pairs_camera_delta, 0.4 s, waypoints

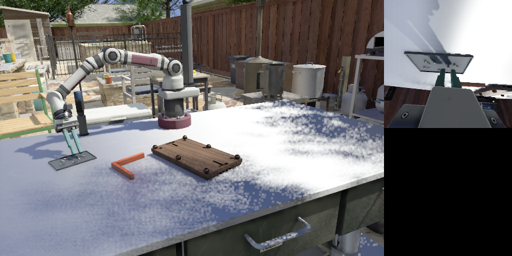R -440 88 1100, 44 86 -25, 78 -22 59, 13. Camera 444, -3 -95 -31

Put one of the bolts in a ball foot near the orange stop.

position x=+5 y=+15 z=-1 rotation rx=+0.0 ry=+0.0 rz=+0.2
